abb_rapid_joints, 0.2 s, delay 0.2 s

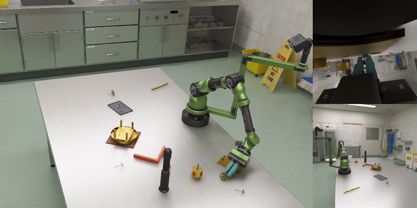R joints -50 52 5 99 -107 71 -57, 431 279 20, 79 -34 -51, 37 93 -4, 11. Camera 1715 333 1079, -82 -28 -50, -36 93 7
MoveAbsJ [-49.9,51.6,5.1,99.1,-106.9,71.0,-56.8], vmax, fine, tool0;
g_MoveTo 10.9;

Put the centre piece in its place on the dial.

MoveAbsJ [-49.7,51.6,5.0,99.1,-107.0,70.8,-56.8], vmax, fine, tool0;
g_MoveTo 0.0;
